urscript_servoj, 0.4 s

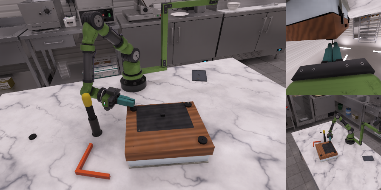R joints 52 38 7 121 -77 -102 51, 354 -65 134, 51 85 -13, -86 51 -3, 6. Camera 941 -127 592, -80 16 -58, 23 97 -5
servoj([0.9115, 0.6704, 0.1288, 2.1158, -1.3502, -1.7795, 0.8965])
rq_move(238)

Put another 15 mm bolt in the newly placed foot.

servoj([0.9099, 0.6818, 0.1259, 2.1104, -1.3518, -1.7778, 0.8894])
rq_move(246)
